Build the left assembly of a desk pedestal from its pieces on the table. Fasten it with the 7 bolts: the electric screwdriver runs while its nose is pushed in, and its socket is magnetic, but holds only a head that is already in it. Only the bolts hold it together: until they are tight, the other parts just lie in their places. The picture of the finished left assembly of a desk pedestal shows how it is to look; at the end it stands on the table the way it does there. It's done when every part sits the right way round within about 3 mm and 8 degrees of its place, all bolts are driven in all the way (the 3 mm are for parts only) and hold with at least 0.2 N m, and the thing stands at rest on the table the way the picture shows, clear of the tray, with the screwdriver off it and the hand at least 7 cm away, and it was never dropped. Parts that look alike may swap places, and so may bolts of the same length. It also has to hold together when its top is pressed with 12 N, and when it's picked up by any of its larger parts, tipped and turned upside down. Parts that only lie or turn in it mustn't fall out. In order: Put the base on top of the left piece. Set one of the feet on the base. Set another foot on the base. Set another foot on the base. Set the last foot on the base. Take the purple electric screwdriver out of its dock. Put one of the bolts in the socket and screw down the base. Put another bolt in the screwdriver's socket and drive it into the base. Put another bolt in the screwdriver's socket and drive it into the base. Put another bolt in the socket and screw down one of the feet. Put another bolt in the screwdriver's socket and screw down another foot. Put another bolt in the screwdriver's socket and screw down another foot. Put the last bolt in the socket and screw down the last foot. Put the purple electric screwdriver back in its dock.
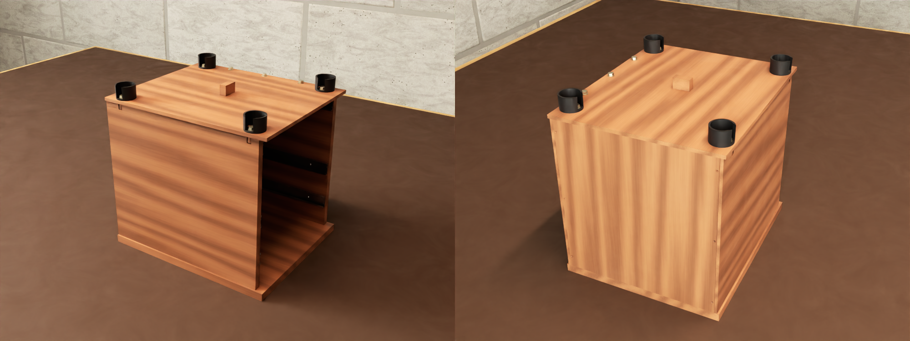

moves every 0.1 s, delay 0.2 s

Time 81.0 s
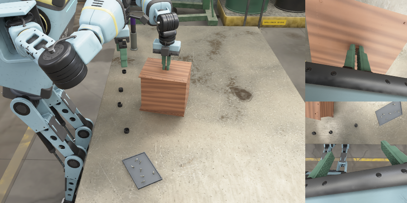C537 R473632488500600500521500402108e442599421 L515673541500600501598500478009e478611608

R500551500500500500477 L489480525
R500551501e496519496 L483487536
R500551501500500499481 L479496542
R500550500 L478504544
R500550499 L479507543
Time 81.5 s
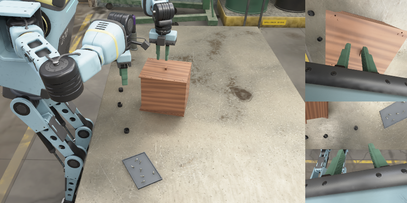C537 R473657488500600500521500402056e440609419 L510665550500600501598500478026e479606620

R500552499 L479515543500500500500
R500552500 L479520542
R499551500e500518504 L480524540
R499550500 L481526538
R500547500 L482529536
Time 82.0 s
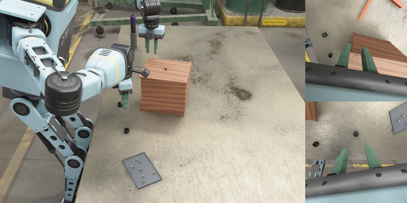C537 R473685488500600500521500402040e439622419 L498671574501600500598499479026e472609646

R500540500 L483531535
R500528500 L485529532e481509527
R500517500 L487525528
R500507500 L491518520
L495510512
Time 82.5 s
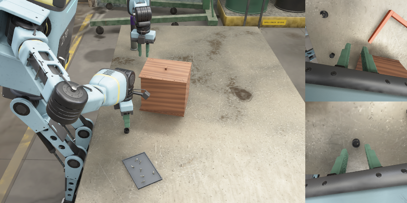C537 R473708488500600500521500402040e439631422 L488687594500600500598500478026e462615664

L497505505
hold
hold
hold
hold
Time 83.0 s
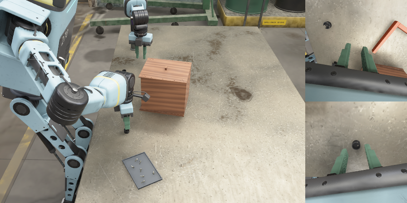C537 R473710488500600500521500402040e439632422 L485692600500600501598500478026e458617669

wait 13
R500502500
R499506500
R499512500500501501500
R499517500
R499517500
R500513499
